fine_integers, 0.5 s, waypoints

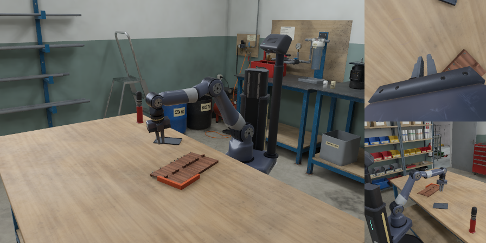R 515 -273 77, -19 1 -98, -72 67 15, 11. Base. Camera 1806 550 660, -84 -46 -30, -48 88 0
51493,-27264,7743,11935,-27139,-1346,1119,0,0,0

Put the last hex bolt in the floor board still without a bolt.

38838,-34234,7929,8193,-22943,2342,1119,-3,-3,-1
